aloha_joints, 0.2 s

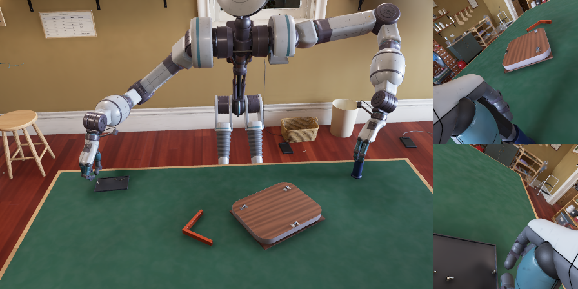R joints -7 42 39 108 47 -62 7, 445 -704 794, 0 0 -100, 94 -35 -1, 1, tips 24 43 133, 27 74 136, 9 55 93. L joints 58 104 -70 119 119 -18 -45, 462 506 873, 3 -5 -100, -83 56 -5, 36, tips 22 -29 153, 34 -85 155, 9 -85 154. Torso joints 474. Base. Camera 1793 -144 1795, -85 0 -53, 2 100 -3
[1.006, 1.810, -1.225, 2.070, 2.078, -0.315, -0.788, 0.30, 0.022, -0.029, 0.153, 0.034, -0.085, 0.155, 0.009, -0.085, 0.154, -0.125, 0.730, 0.678, 1.876, 0.818, -1.088, 0.115, 0.01, 0.024, 0.043, 0.133, 0.027, 0.074, 0.136, 0.009, 0.055, 0.093, 0.474, 0.000, 0.000, 0.000]

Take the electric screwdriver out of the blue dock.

[1.005, 1.809, -1.225, 2.069, 2.078, -0.315, -0.788, 0.24, 0.021, -0.033, 0.153, 0.034, -0.080, 0.155, 0.009, -0.080, 0.154, -0.125, 0.730, 0.678, 1.877, 0.818, -1.089, 0.115, 0.01, 0.024, 0.044, 0.133, 0.026, 0.074, 0.135, 0.009, 0.055, 0.093, 0.474, 0.000, 0.000, 0.000]
